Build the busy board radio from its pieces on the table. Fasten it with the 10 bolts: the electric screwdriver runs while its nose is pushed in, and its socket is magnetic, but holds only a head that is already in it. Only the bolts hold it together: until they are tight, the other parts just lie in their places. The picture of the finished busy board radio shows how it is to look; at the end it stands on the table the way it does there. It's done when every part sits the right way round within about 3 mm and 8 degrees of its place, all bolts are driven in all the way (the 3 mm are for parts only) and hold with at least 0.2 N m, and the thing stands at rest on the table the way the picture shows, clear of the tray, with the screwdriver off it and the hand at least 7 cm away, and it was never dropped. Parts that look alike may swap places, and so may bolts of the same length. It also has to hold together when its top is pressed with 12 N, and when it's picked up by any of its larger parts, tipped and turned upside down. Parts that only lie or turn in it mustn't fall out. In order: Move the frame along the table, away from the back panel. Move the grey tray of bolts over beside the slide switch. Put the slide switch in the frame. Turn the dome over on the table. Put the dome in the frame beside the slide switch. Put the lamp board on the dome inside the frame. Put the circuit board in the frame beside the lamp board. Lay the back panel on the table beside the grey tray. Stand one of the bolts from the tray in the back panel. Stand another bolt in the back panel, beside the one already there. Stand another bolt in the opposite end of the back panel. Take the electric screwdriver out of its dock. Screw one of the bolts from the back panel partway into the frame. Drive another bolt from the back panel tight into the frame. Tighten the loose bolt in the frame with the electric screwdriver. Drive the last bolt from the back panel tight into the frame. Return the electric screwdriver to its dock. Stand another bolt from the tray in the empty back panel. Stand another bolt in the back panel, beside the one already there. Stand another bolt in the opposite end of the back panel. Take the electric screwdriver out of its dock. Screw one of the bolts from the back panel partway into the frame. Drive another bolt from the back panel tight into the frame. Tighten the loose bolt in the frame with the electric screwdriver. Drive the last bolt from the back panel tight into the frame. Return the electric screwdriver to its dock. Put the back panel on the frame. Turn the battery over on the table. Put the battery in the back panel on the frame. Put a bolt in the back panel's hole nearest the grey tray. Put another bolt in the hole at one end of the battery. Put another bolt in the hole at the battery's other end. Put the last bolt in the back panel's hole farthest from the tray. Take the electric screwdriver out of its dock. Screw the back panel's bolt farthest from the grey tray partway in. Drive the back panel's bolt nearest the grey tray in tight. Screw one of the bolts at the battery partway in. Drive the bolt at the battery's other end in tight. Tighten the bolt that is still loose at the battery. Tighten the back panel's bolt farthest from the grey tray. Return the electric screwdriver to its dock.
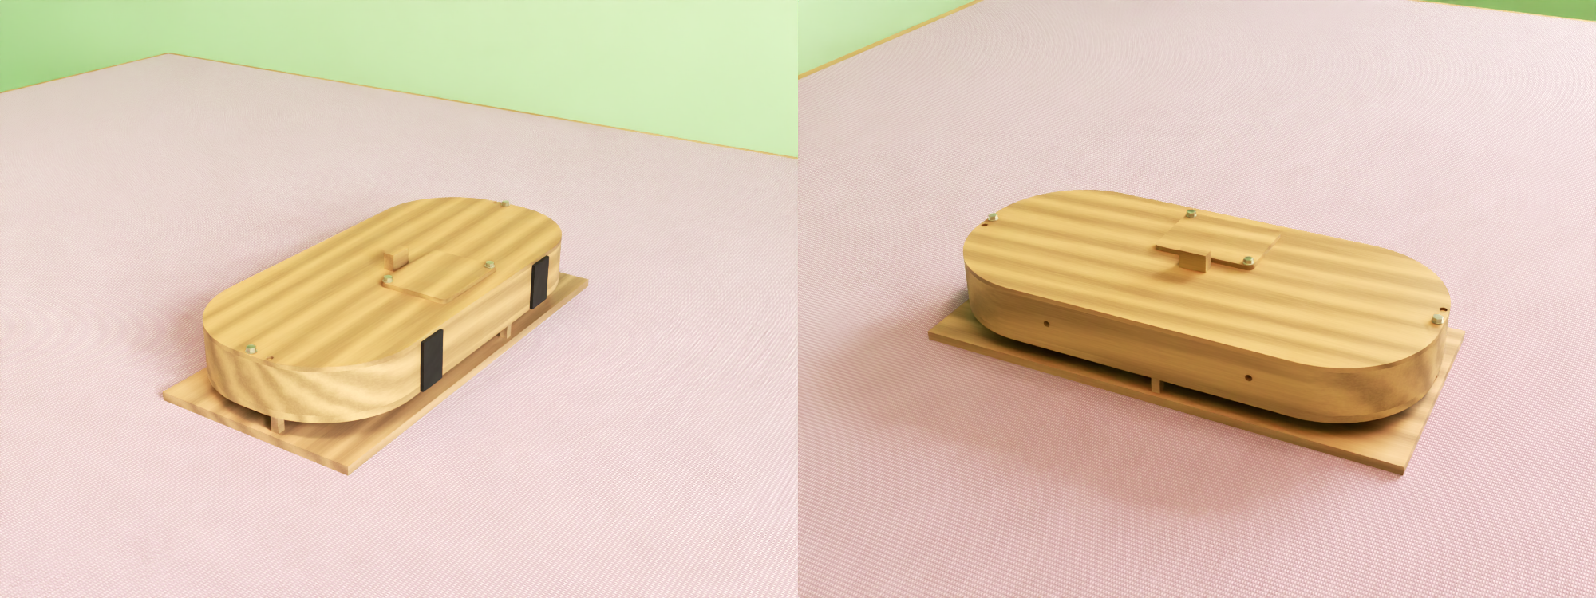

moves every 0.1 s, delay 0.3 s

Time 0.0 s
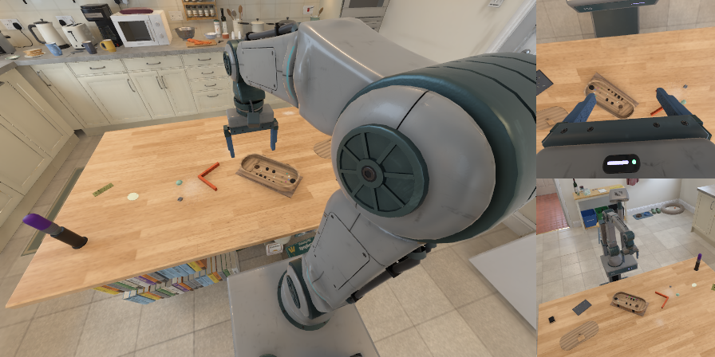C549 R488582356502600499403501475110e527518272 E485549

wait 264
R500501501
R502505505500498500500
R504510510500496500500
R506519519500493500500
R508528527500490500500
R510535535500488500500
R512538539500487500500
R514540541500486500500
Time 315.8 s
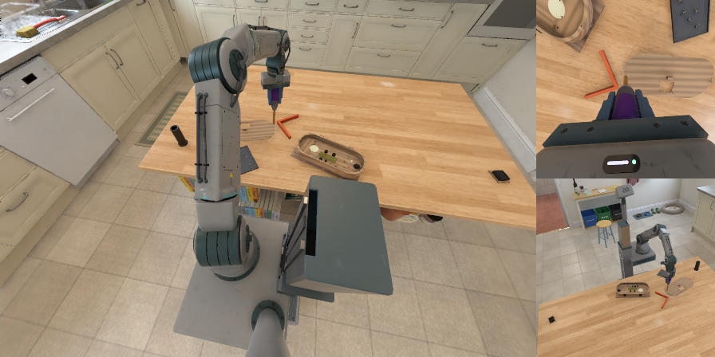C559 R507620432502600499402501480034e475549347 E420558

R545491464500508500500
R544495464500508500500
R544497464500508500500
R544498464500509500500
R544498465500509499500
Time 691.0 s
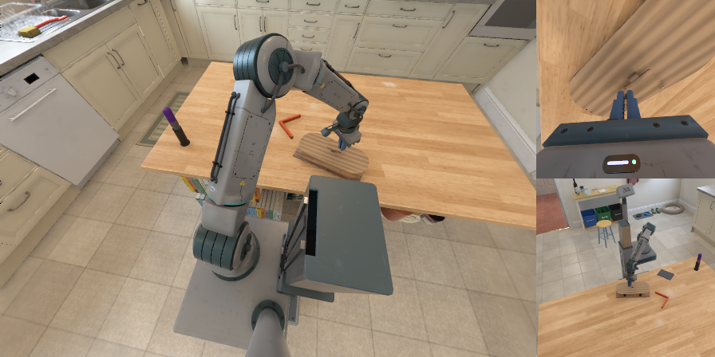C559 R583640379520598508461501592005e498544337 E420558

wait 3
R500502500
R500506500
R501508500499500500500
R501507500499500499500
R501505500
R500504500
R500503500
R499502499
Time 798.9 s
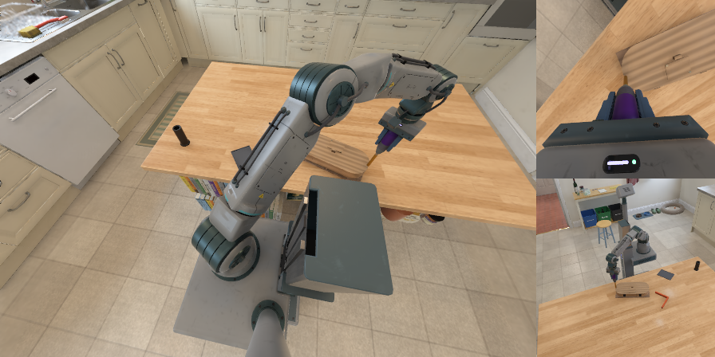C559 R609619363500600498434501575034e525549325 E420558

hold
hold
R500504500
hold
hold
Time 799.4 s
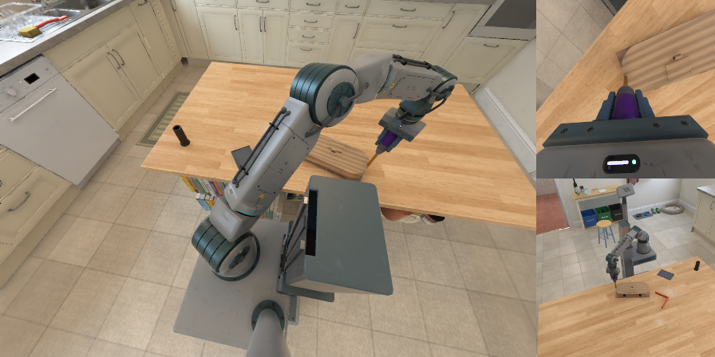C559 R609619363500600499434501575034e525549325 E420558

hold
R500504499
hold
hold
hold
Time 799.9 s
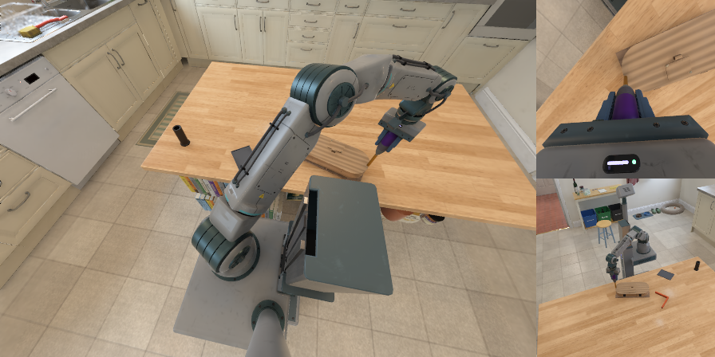C559 R609620363500600498434501575034e525549325 E420558

R500503500
hold
hold
R499504500
hold
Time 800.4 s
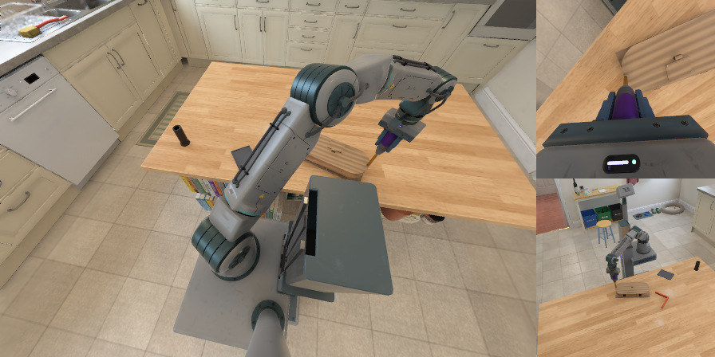C559 R609620363500600499434501575034e525549325 E420558

hold
hold
hold
hold
hold
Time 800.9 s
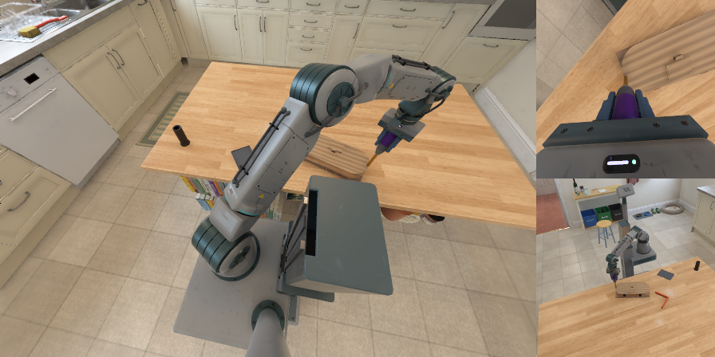C559 R609620363500600498433501575034e525549325 E420558

hold
hold
hold
hold
hold
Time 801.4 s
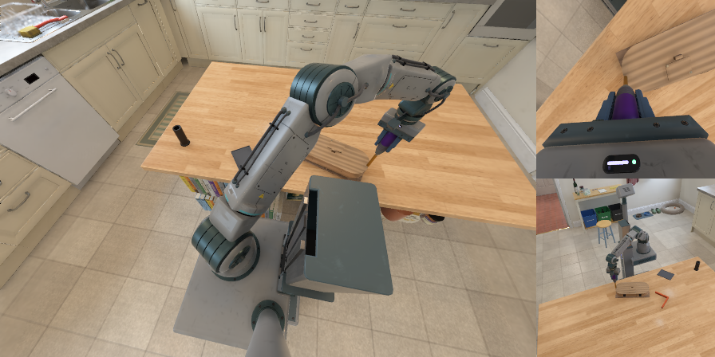C559 R609620363500600498434501575034e525549325 E420558

hold
hold
hold
hold
hold
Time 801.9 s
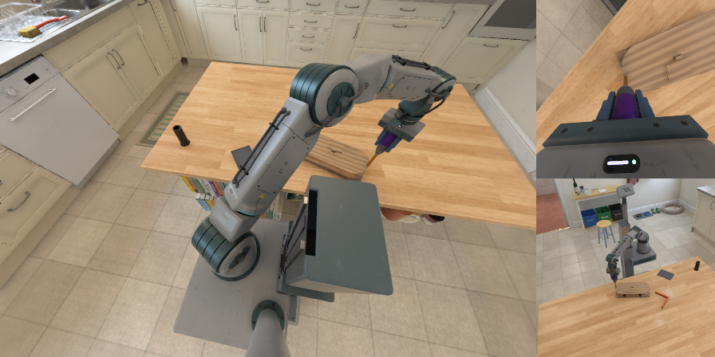C559 R609620363500600498434501575034e525549325 E420558

hold
R500502500
R500500500
R497499501499500498500
R494499501498500494500
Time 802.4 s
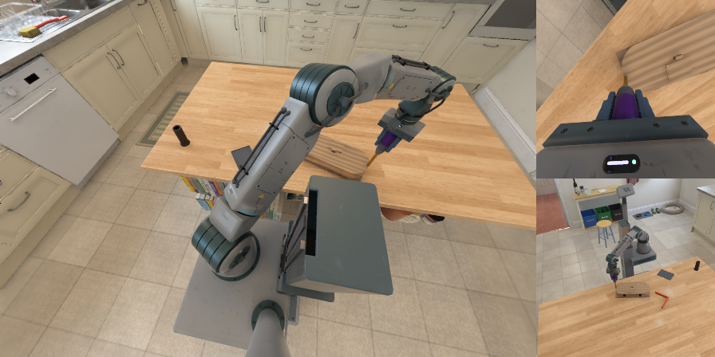C559 R609620363500600498434501575034e525549325 E420558

R490500502498500490500
R488501502498500488500
R487501503497500487500
R488502503497500488500
R491501502498500492500
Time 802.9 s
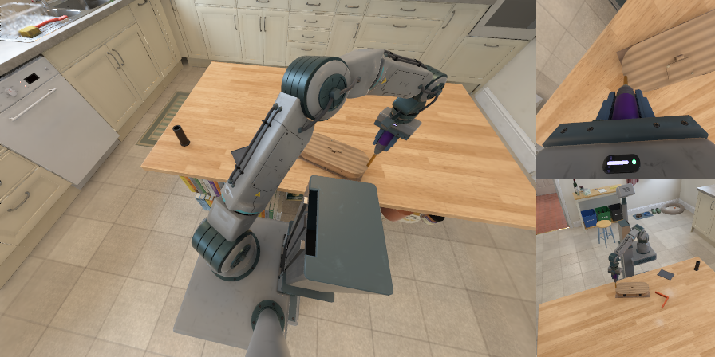C559 R606619364510599496435510575034e516543327 E420558

R496499501
R498495500
R498491500500500501500
R498490501500500501500
hold
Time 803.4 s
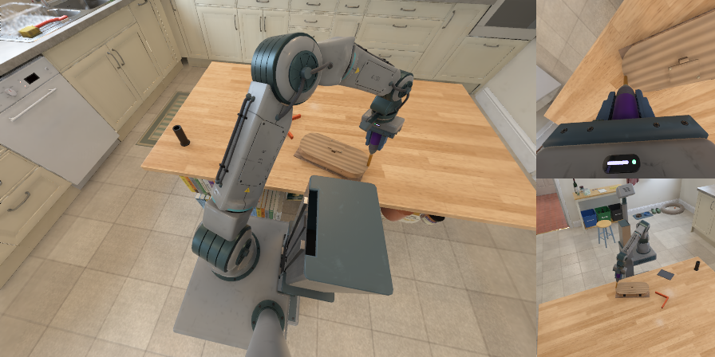C559 R601619365525597493437522575034e507540328 E420558

hold
hold
hold
hold
hold
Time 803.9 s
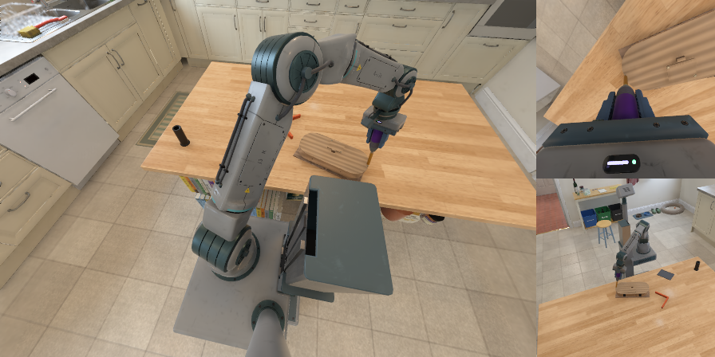C559 R600617365523597492437521575034e508539327 E420558

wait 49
R500496500
R499490500
R494484503
R482481510501500501500
R469481519
R458483525500499502500
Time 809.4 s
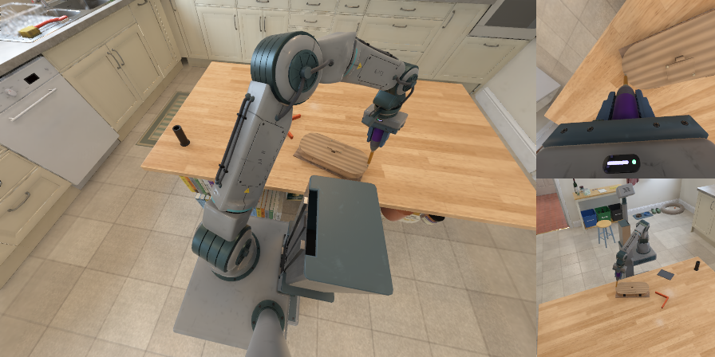C559 R600615365523597492437521575034e507539327 E420558

R452485529500499502500
R451485530500500502500
R450485529500500502500
R448488527501500502500
R445491525501500502500
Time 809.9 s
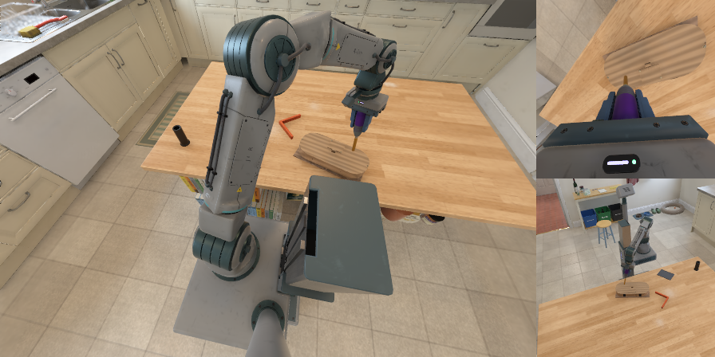C559 R579606378521598493436519574034e495533326 E420558

R445493523501500502500
R444495521500500503500
R444496517
R445497515500499502500
R445497514501499502500e484494490
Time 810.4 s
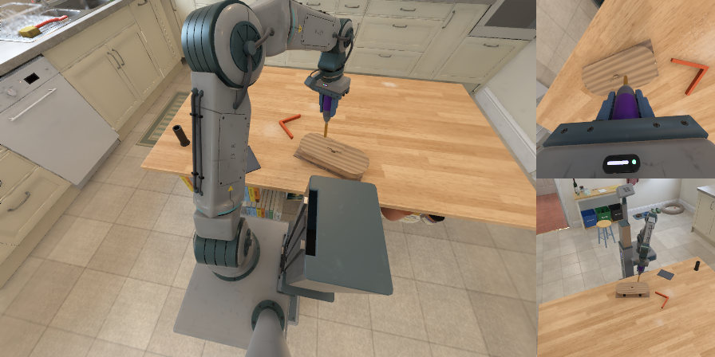C559 R551602391517598494435516575034e482530324 E420558

R445499514501500502500
R443499512500500502500
R441500512500500502500
R442499513500500502500
R444499513501500502500
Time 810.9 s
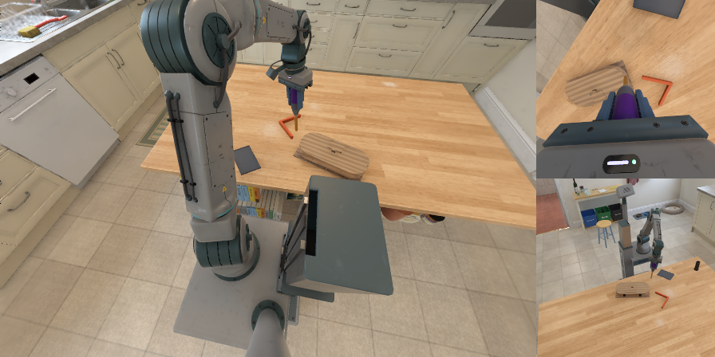C559 R523601398514599495434513574034e472527320 E420558

R445499513501500502500
R444498512500500502500
R443498512500500502500
R443499512
R444500511501500502500
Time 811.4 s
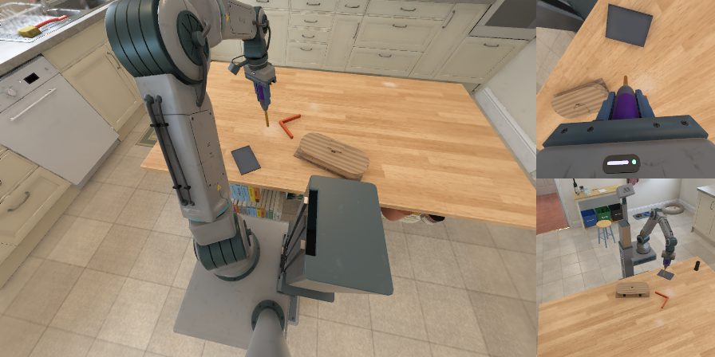C559 R494601404511599496434511574034e463527319 E420558

R443501511
R442501510500499502500
R441500508500499502500
R442498506501500503500
R442498503
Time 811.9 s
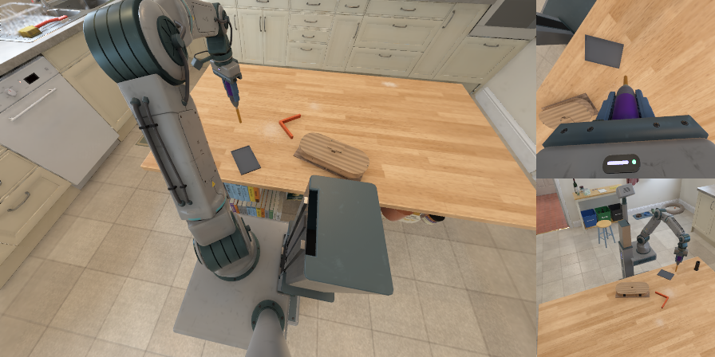C559 R467601409509600497434508574034e456529320 E420558

R441499501500500502500
R440501499500500502500
R441501496501500503500
R442500493
R444500492501500502500
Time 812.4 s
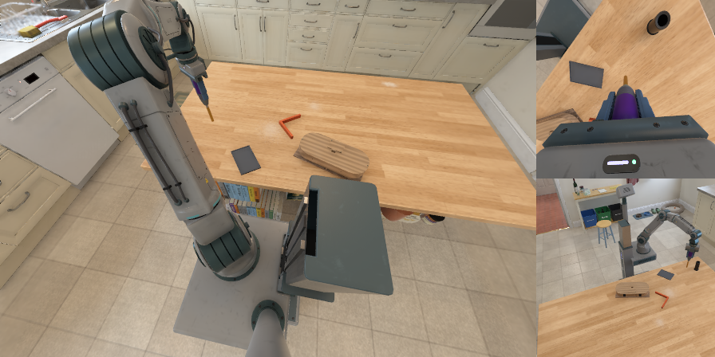C559 R434602411505600497433506574034e444534323 E420558

R448502493500500502500
R456503494500500502500
R466502495501500502500
R477500497
R487499498
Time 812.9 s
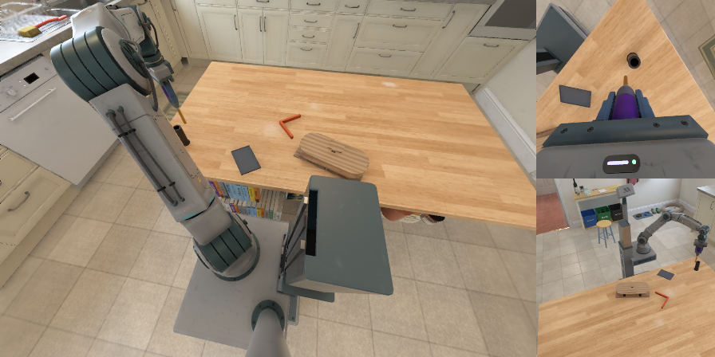C559 R408603408501600498433503574034e435538323 E420558

hold
hold
hold
hold
hold
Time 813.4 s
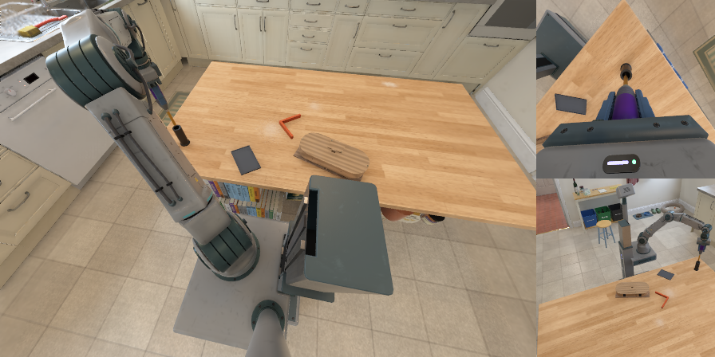C559 R400603407500600499433501574034e431540323 E420558

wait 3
R499503500
R499509501
R499519501
R500527501
R500533500
R500535500
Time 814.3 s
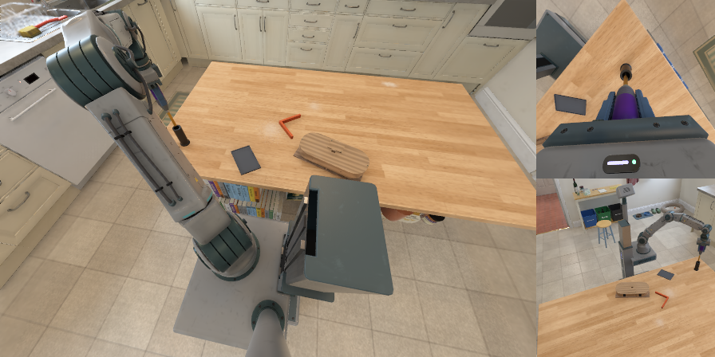C559 R400605407500600499433501574034e431541324 E420558

R500532500
R500527500e500505507
R500522500
R501519500
R500513500
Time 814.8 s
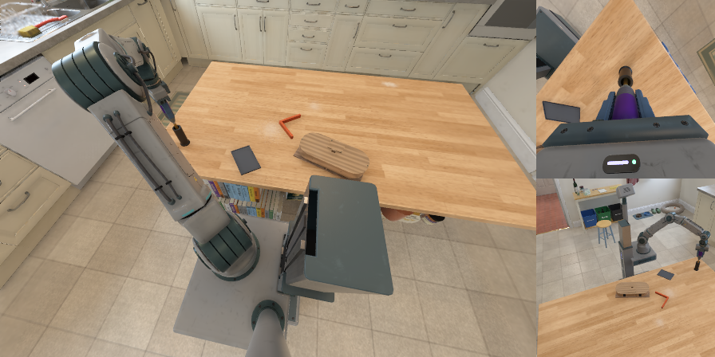C559 R399623407500600498433501574034e428544326 E420558

R500508500
hold
R501502500500500500530
hold
hold
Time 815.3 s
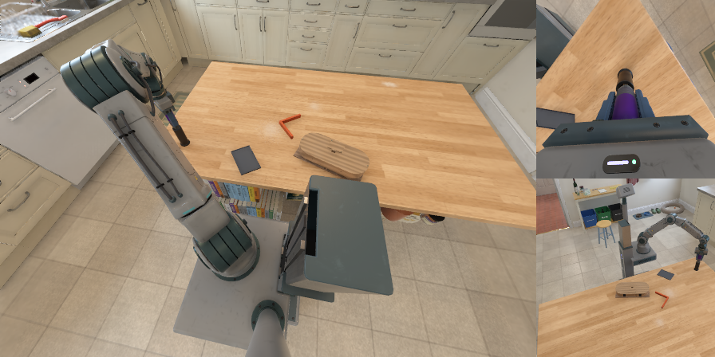C559 R399631407500600499433501574034e428546328 E420558

hold
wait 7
R499496499
R499491499
R499480499
R500469499
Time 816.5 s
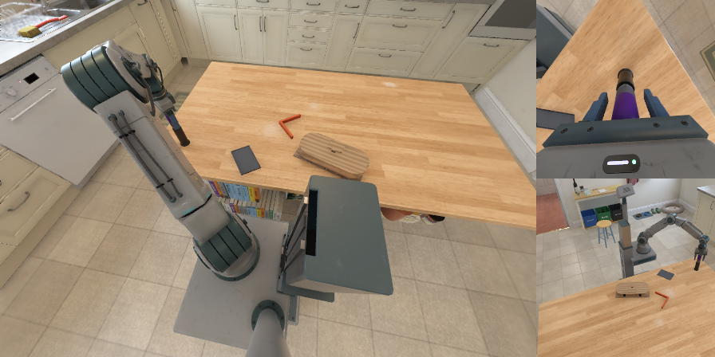C559 R400631408500600499433501574064e428546328 E420558

R500459499
R500454500
R500456500
R501462500
R501472499
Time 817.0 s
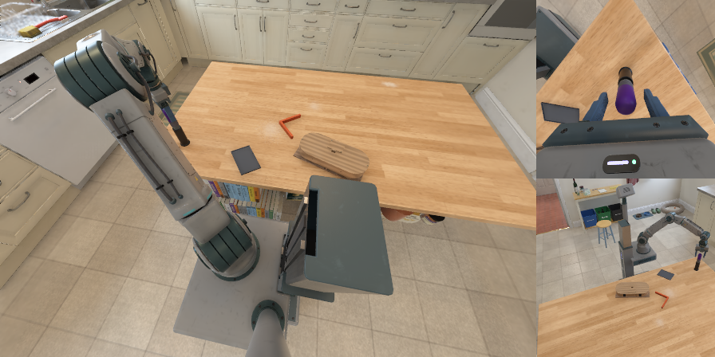C559 R399617407500600499433501574064e430542325 E420558

R500481500
R499490500
hold
R500500500
hold
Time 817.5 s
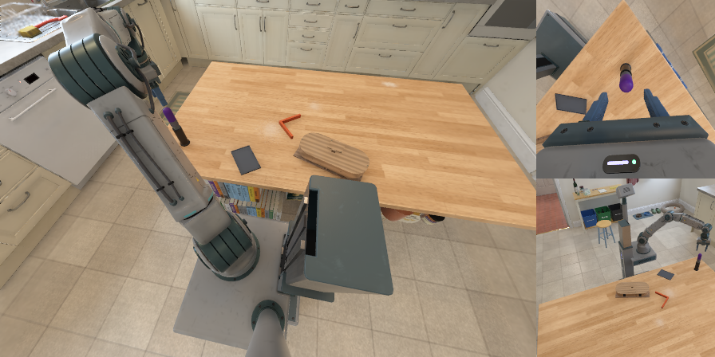C559 R399602407500600499433501574064e432540324 E420558

hold
hold
hold
hold
hold
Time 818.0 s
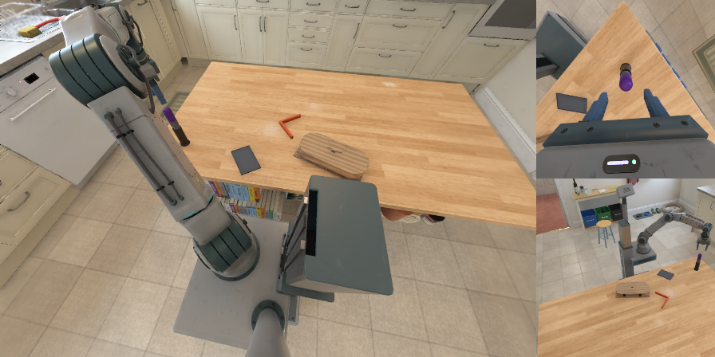C559 R399601407500600499433501574064e432540324 E420558

hold
hold
hold
hold
hold
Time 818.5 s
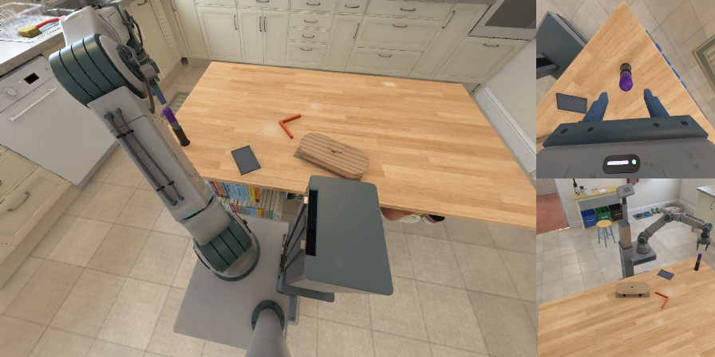C559 R399601407500600499433501574064e432540324 E420558

done
